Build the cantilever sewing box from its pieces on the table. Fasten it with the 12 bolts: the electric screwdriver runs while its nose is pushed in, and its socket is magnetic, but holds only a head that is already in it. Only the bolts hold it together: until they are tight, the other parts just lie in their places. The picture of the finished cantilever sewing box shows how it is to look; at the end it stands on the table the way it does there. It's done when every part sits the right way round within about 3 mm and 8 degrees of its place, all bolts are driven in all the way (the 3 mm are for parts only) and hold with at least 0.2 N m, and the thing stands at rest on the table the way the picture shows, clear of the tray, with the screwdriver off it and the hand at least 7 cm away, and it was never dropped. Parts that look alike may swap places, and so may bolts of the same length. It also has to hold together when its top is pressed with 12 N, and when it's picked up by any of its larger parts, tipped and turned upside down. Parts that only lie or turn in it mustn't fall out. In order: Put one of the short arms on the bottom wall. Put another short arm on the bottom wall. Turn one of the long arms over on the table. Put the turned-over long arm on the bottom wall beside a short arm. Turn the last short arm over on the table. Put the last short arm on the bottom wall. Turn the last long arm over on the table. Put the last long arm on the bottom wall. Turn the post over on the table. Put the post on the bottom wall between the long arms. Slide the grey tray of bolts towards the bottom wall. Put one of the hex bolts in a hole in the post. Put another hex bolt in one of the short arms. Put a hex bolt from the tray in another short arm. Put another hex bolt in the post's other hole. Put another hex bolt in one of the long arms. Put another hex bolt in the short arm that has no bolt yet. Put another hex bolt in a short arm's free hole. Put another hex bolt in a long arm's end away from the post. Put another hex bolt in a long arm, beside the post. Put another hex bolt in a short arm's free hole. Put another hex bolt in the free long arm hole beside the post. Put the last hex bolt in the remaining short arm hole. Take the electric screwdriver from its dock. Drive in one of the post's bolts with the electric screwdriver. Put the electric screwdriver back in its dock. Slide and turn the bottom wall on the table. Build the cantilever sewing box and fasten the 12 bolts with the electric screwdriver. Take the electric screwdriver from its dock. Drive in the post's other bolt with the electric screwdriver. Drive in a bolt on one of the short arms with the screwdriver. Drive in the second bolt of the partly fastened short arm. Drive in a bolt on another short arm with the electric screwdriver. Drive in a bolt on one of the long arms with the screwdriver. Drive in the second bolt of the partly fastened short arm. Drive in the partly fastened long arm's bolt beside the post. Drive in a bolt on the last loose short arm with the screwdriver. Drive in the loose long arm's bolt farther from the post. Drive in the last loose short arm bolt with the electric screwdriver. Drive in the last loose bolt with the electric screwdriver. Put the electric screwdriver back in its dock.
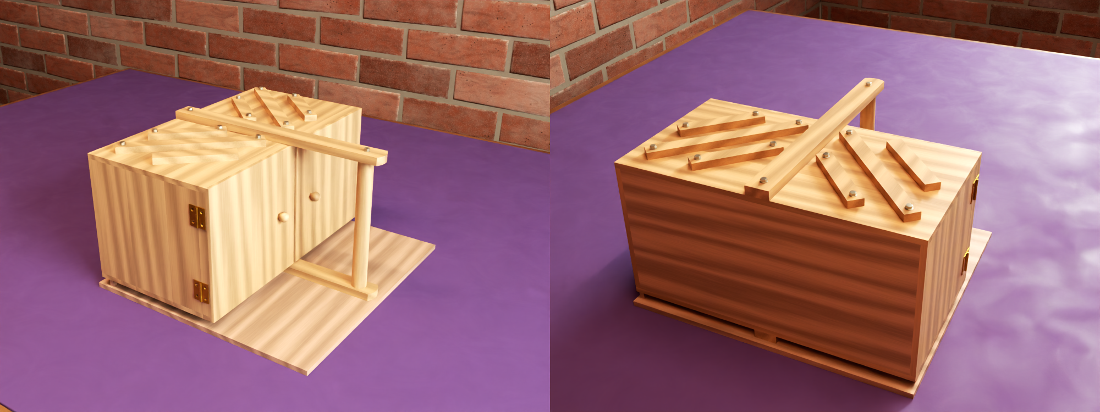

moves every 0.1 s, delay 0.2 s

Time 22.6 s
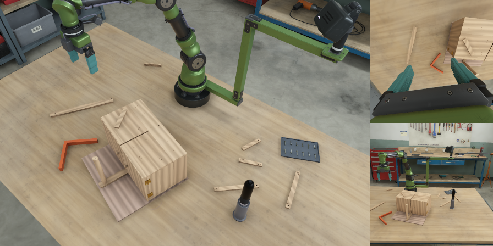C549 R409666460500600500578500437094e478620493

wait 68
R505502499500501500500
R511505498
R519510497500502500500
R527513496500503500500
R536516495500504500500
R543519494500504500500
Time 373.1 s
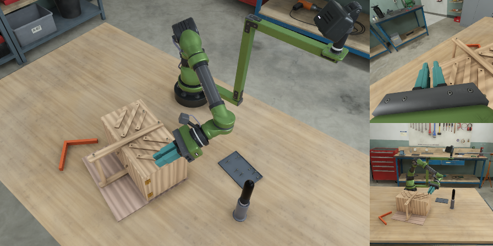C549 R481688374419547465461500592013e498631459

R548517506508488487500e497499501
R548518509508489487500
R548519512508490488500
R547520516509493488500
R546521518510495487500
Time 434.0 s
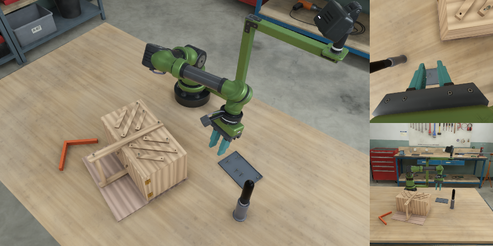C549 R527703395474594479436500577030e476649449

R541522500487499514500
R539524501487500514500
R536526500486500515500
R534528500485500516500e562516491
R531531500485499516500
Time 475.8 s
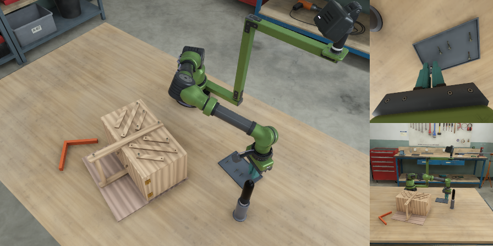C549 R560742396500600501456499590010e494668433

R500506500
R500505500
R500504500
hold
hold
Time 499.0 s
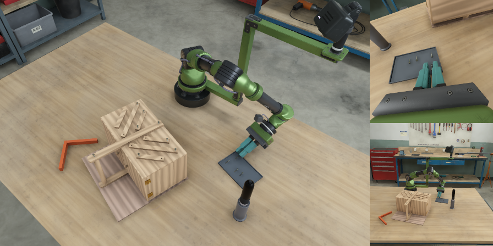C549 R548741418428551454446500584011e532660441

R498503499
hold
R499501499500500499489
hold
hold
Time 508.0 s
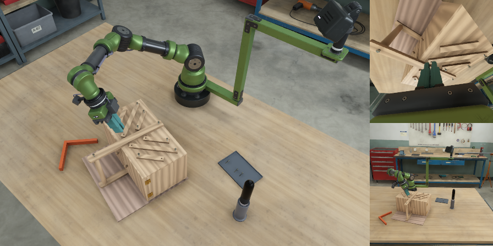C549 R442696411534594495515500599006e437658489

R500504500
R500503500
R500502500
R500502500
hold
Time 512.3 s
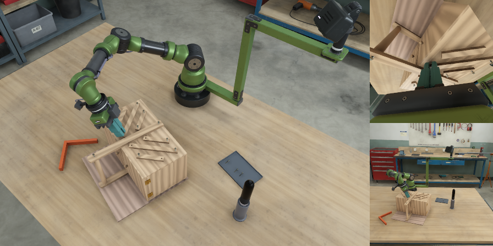C549 R442701412535594495515500599006e435661490

R500502499
hold
hold
R500502500e498505501
hold
hold
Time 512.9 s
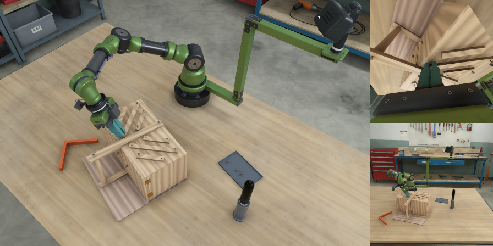C549 R442701412534594495515499599006e435661490

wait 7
R500502500500500500515
R500502500500500500507
R500501500
hold
hold
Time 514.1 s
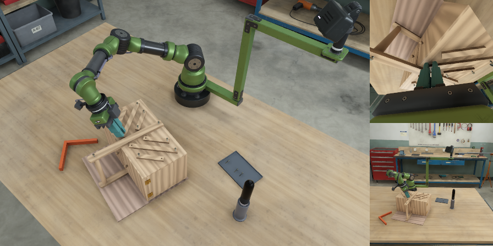C549 R442701412535594495515500599021e435662490

hold
hold
hold
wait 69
R500498500
R500496500
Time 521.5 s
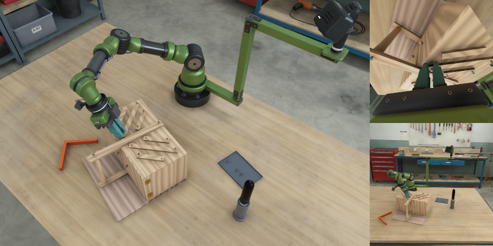C549 R442701412534594495515500599013e435662490

R501491500500500501500
R503485500500498503500
R509479500501496507500
R516477501502494512500
R525480501502491517500
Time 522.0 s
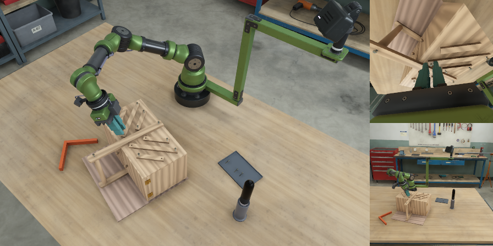C549 R443696412531595496513500599013e436659489

R534485500501489519500e517476496
R541491499500489519500
R544496499499490518500
R546501499499491517500e516485489
R546505499499491515500
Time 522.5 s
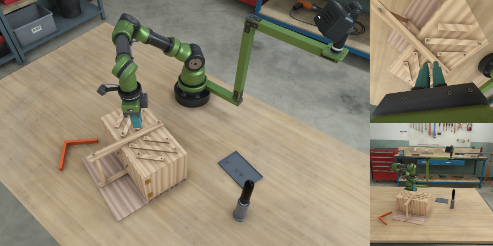C549 R463688412496600500494500600013e447643486

R547508499499492514500
R547510499498493513517
R546512499497493512500e520493477
R545513499497492512500
R546515498497492512500e528496471
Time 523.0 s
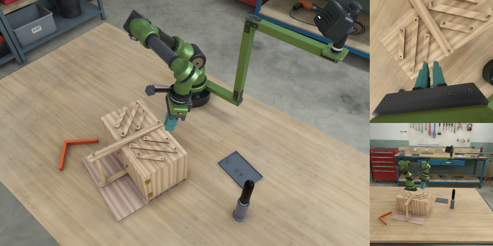C549 R486692411472596495481500598013e456638479

R546517497497493512500
R546519497496493512500
R545519497496493512500e539502469
R543520496495493511500
R541522496495492511500
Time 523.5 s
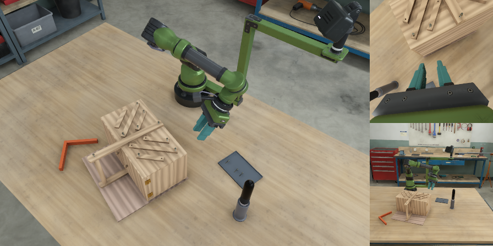C549 R513702410450585482466499594030e477636460

R540523497495492512500
R541524498494492512500e550515476
R541527498493491513500
R539530498492490514500
R535532498492490513500
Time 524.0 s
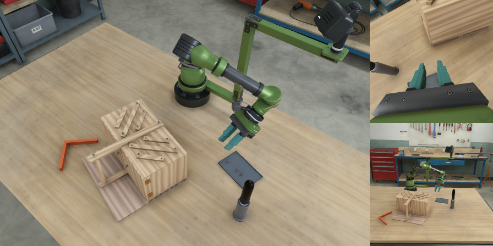C549 R535715408435568465453500588030e505642447

R530534498492491512500e550529489
R521533498493493510500
R513530498494494507500
R507523497497496504500
R504515498499498502500
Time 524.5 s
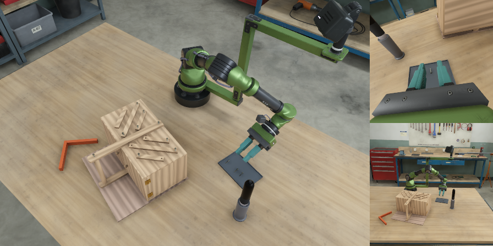C549 R548733407429547447440500580030e529656442

R502507499
R501502500
hold
hold
hold
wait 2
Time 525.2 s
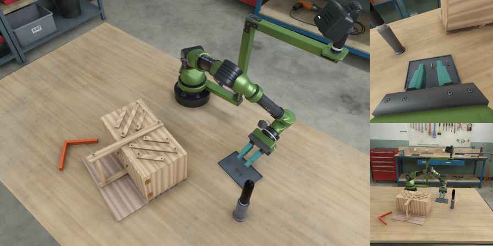C549 R550737407429545446439500579030e532660441

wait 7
R500500500500500500481
R498502499
R496504497500499500500
R495506496
R494507495500498500500
R493507495e492505494
R494506496
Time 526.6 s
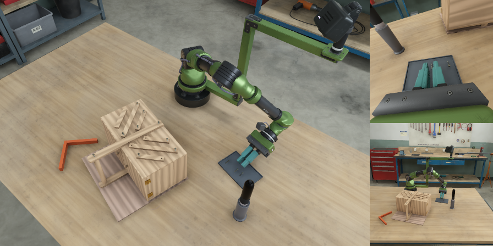C549 R548739405430545444438500578011e530661440

R496505496
R497505497
R497504498
R498503498
hold
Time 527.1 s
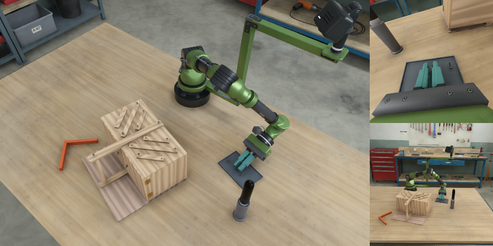C549 R545742403430545444437500578011e528663438

hold
R500500500500499500489
hold
hold
hold
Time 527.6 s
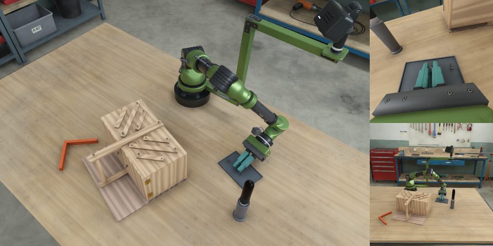C549 R545742403431545444437500577010e528663438

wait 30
R500499500
R500498500
R499494500500502499500
R498489500501505498500
R496484499503509495500
R493480498505513493500
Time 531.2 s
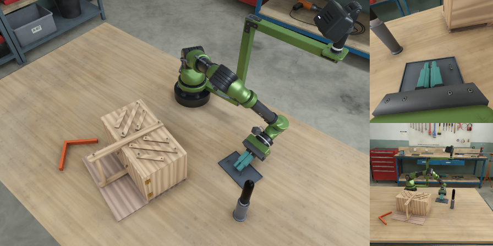C549 R545740403430546445438500579006e527661439

R489478498506517491500
R487476499506521488500e475489500
R484474498505523487500
R481473496504524486500
R479472494503524486500
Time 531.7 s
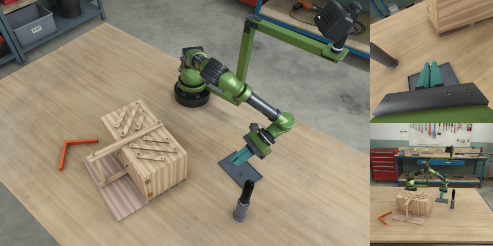C549 R540729402427563472465500594006e515654439

R477471493502523486500e469490504
R476470493501523486500
R474470493499523485500
R473469493498523486500
R472469493497523486500
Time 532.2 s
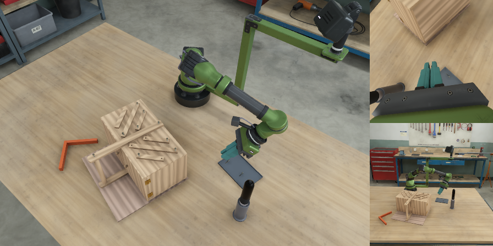C549 R529715399440580503504500600006e502649442

R471470493495524486500e469493512
R469471493494524487500
R468472493493523488500
R469474493492523488500
R469476493491523489500e470499515
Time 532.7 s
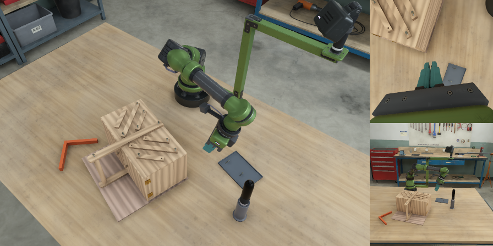C549 R512696395472594517551500586006e482643450

R469479494490523490500
R470482495489523491500
R471485497489523491500
R472489497488523492500e468506521
R474492497487523494500
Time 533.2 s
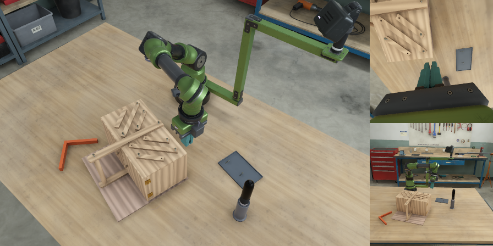C549 R497685392495600507580500560006e469643458

R477497498486523496500
R480501498486523496500
R483507498487522497500e473515519
R486513498488520498500
R490517498491515499500
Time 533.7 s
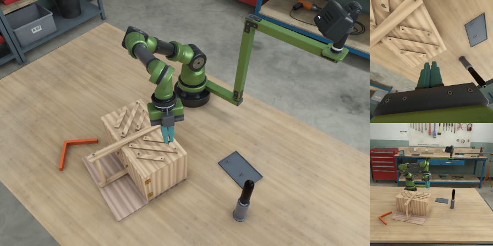C549 R482682390504598479599500516006e450649472

R493518498494510500500
R496516499497506500500
R498511500
R500506500
R500503500500500500500
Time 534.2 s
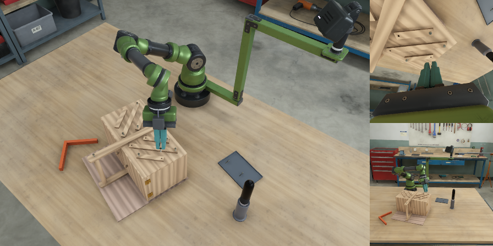C549 R478691389499594467600500495006e444654476

hold
hold
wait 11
R500501500
R500504500
R500508500
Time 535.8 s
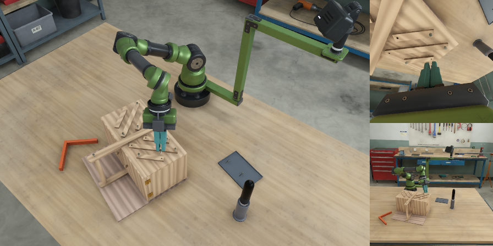C549 R478692389499594467600500495006e444655476

R500511500
R501511500e496509499
R501509500
R501506500
R500504499
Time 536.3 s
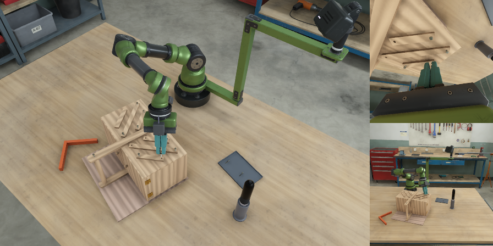C549 R478697389499594467600499495006e442658475

R499504499
R500504500
R500503501
hold
R500501500
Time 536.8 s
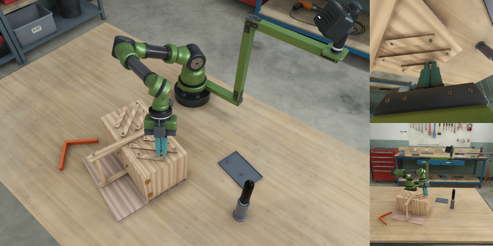C549 R478699389499594467600500495006e442659475

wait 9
R500501500
hold
R499502501
R499503501
R500503500
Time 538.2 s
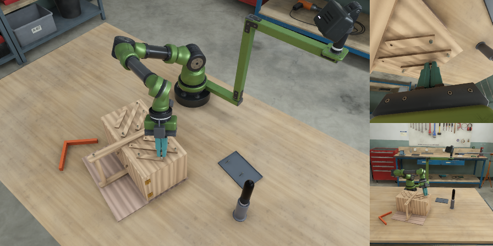C549 R478700389499594467600500495006e441659475

R500503500
R500502500
R500502500
hold
R500502500500500500500
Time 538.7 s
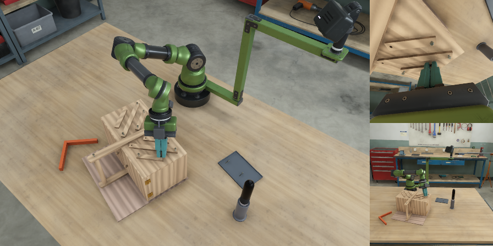C549 R478701389499594466600500495006e441660475

hold
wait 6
R501502500
R502502500
hold
hold
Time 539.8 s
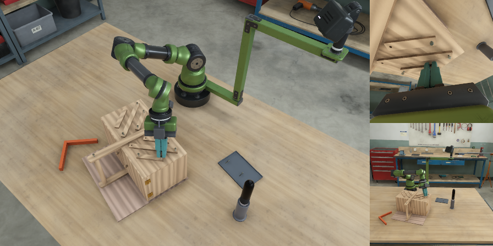C549 R478701389499594466600500495006e441660475

R500501501
hold
R499501501
R499501500
hold
R499501499
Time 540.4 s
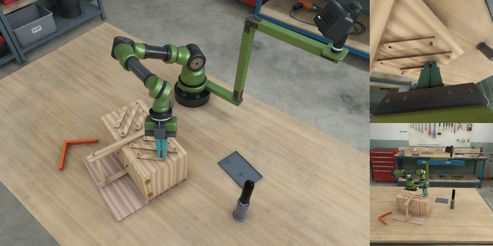C549 R478701389499594466600499495006e441660476

R500501499
hold
R501501499
hold
hold
